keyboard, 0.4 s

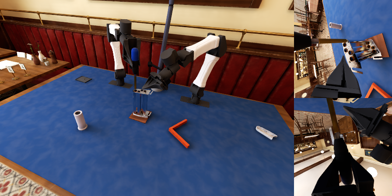R -45 241 612, 38 18 -91, 92 0 39, 34. L -1 358 597, -70 59 -39, 52 81 28, 0. Camera 560, 2 58 81, 100 -4 0

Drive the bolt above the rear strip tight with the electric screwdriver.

R> x10
